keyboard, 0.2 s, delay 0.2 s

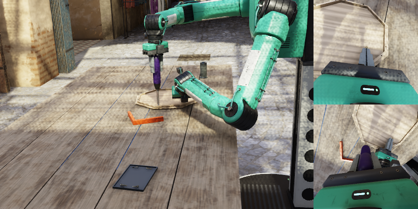R -21 399 1740, 0 100 -1, 81 1 58, 34. L 100 569 1806, 0 64 77, 100 0 -1, 2. Base. Camera 589, -2 31 95, 100 5 0

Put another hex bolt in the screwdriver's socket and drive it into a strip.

R> r1 w1 x10 L> x2
